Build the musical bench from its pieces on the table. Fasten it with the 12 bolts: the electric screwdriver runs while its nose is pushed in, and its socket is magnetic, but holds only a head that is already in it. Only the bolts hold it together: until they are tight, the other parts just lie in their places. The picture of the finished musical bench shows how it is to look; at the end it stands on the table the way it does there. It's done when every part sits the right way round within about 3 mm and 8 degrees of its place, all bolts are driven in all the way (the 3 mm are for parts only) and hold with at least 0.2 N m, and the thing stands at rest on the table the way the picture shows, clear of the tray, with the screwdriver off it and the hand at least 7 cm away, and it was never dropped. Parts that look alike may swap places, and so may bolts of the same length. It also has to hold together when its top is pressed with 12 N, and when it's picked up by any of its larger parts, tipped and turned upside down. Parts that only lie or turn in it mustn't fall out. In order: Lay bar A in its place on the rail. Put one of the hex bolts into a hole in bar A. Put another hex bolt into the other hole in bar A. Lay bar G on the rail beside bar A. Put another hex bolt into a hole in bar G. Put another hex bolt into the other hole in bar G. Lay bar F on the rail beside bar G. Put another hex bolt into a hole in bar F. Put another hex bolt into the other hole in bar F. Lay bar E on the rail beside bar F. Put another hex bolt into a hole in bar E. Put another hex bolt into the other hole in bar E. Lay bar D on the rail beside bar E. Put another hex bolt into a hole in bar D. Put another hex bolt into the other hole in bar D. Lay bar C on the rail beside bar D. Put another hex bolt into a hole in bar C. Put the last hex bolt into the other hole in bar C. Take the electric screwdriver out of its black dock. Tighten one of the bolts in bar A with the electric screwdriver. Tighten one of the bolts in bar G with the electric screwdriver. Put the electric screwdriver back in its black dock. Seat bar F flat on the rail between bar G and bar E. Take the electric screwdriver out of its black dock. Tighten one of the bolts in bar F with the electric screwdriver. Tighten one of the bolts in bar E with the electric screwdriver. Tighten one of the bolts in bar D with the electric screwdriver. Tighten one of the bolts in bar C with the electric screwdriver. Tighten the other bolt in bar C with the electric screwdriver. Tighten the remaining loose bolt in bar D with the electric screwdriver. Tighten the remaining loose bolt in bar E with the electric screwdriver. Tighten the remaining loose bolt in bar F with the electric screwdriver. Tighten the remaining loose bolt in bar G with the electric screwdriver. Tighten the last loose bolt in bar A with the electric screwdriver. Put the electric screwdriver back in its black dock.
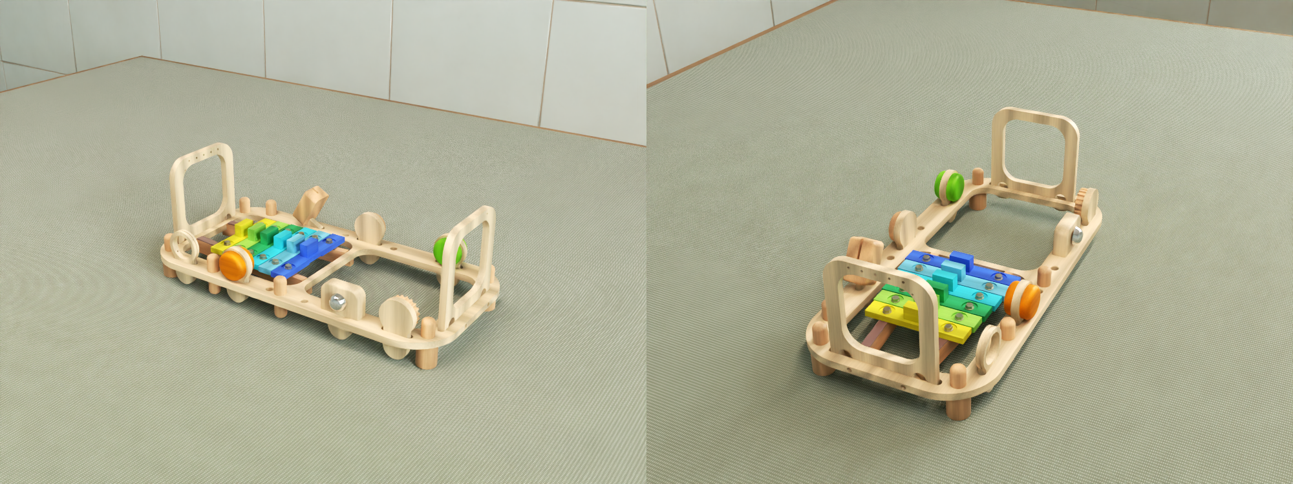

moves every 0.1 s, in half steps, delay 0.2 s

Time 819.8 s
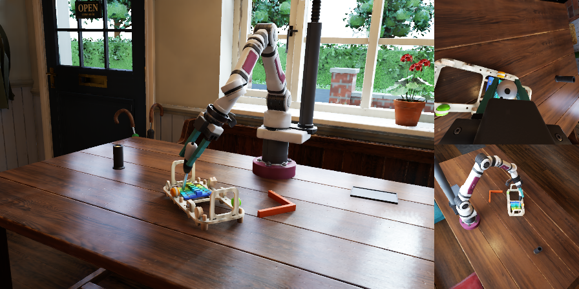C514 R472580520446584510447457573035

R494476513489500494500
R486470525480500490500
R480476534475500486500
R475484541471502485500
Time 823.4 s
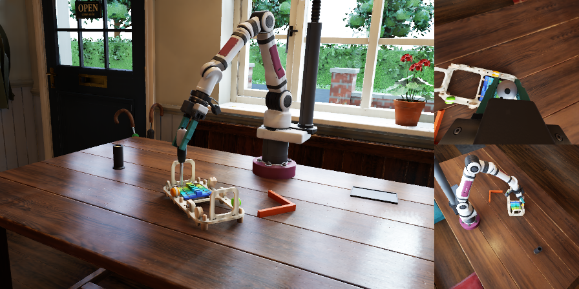C514 R465574535462589475442498582035

R502502500
hold
R500504500
R500504502
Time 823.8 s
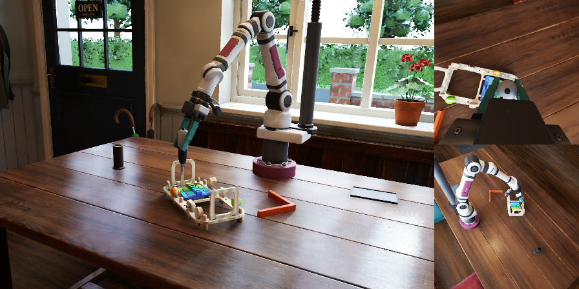C514 R466575535462589475442498582035

R502504502
R502506502
R500508500
R500508500
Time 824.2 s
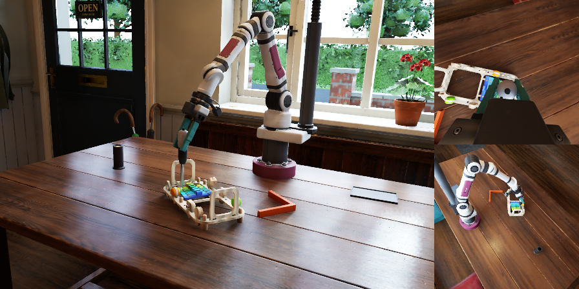C514 R466575535461589474442498582035

hold
hold
hold
hold
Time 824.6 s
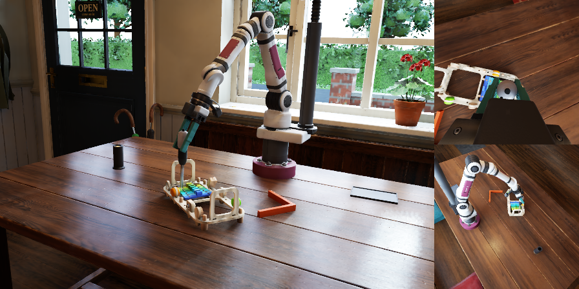C514 R466575535461589475442498582035

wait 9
R500506500
hold
R500506502
R500506502
hold
